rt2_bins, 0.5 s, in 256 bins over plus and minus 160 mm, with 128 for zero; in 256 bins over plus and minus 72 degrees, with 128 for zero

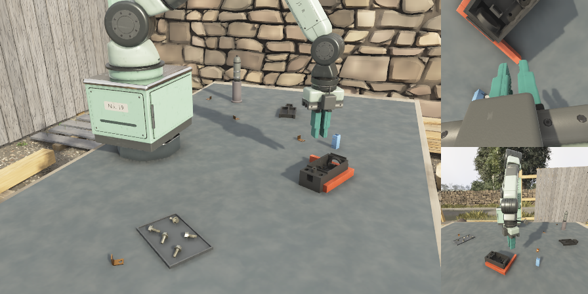R 507 72 100, 0 0 -100, -84 -54 0, 14. Camera 638 -919 476, -36 84 -40, 92 39 -1

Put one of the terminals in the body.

0 109 170 131 128 128 194 217
